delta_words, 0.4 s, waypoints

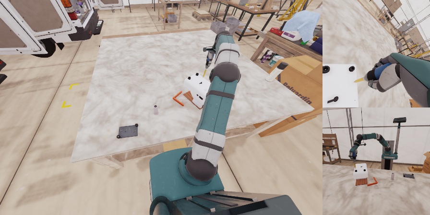R 370 467 774, 9 99 -6, 18 4 98, 27, tips 15 28 124, 24 72 125, 6 70 125. Base. Camera 801, 0 80 59, 100 0 0

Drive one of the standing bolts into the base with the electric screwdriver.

R left 1 down 8 near 1 tipaway 0 close 15t503528489i498484496m500489496 B500500500
